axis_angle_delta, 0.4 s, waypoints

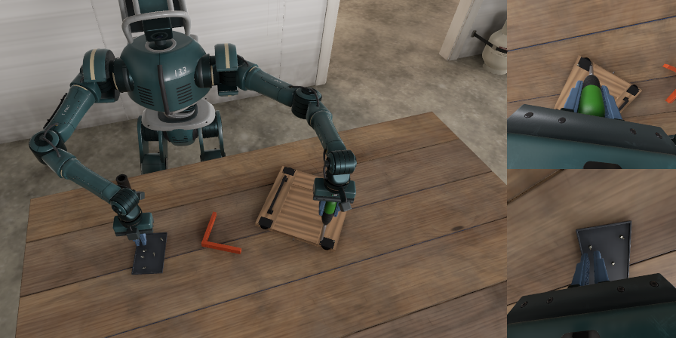R 516 -103 795, 0 0 -100, -3 100 0, 10. L 562 482 944, 0 -1 -100, -20 -98 1, 32. Base. Camera 1207 192 1847, -68 7 -73, 10 100 0

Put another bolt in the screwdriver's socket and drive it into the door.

right position: -0.1 0.2 -1.6; rotation: -0.01 -0.02 1.00 0.5; gripper: 1.0
left position: 0.4 -0.2 -0.6; rotation: 0.98 0.16 0.13 0.1; gripper: 0.0
base: 0.0 0.0 0.0
